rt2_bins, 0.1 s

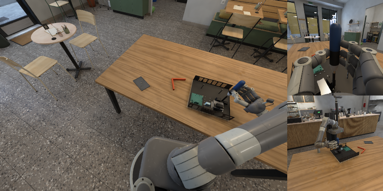R 572 -350 188, 70 70 12, 71 -70 -4, 26, tips 0 -26 176, 30 21 177, 0 23 177, -30 23 178. Base. Head 12 56. Camera 10 171 788, 55 12 -83, 21 -98 0

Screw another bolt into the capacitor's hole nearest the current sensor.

0 130 128 128 128 128 128 237 128 128 128 128 128 128 128 128 128 128 128 128 128 128 128 128 128
